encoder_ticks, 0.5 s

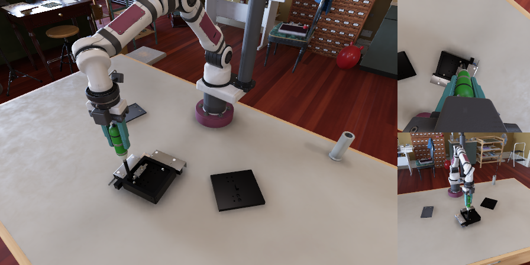R joints 0 36 72 -26 86 -49, 476 0 211, 0 -1 -100, 43 -90 1, 31. Camera 693 424 652, -59 -43 -68, -60 80 1
2043,2462,2866,1757,3021,1487,31

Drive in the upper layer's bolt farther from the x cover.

2025,2464,2868,1765,3019,1504,0
